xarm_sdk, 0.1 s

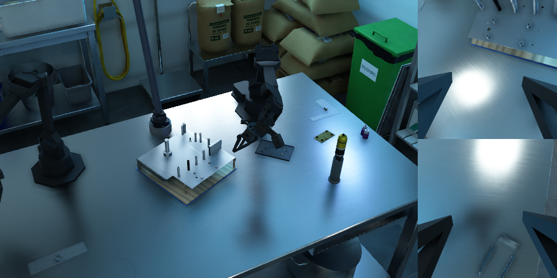R 300 -726 137, 32 -1 -95, 16 -98 6, 66. L 476 140 200, -10 -62 -77, -59 67 -46, 66. Camera 1635 -504 1308, -71 32 -63, 42 91 -1
right.set_servo_cartesian([300.3, -726.2, 137.3, 176.2, -18.1, 10.5])
right.set_gripper_position(850)
left.set_servo_cartesian([476.5, 140.2, 199.8, -149.3, -25.7, -153.1])
left.set_gripper_position(850)

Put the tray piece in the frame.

right.set_servo_cartesian([296.0, -727.8, 135.8, 176.4, -18.3, 8.8])
left.set_servo_cartesian([476.6, 140.3, 199.8, -149.3, -25.8, -153.0])
